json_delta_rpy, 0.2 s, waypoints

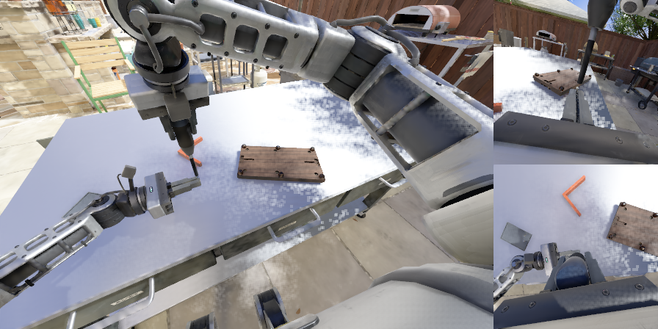R 444 16 272, 32 6 -95, 20 -98 0, 34. L 440 24 108, 17 -98 -5, -98 -17 0, 2. Base. Head -18 45. Camera 118 -24 469, 67 -21 -71, -30 -95 0

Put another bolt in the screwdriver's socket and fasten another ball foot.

{"right": {"position": {"x": 0.6, "y": -1.3, "z": -3.0}, "grip": 0.22}, "left": {"position": {"x": -0.1, "y": -0.1, "z": 0.1}, "grip": 0.05}}
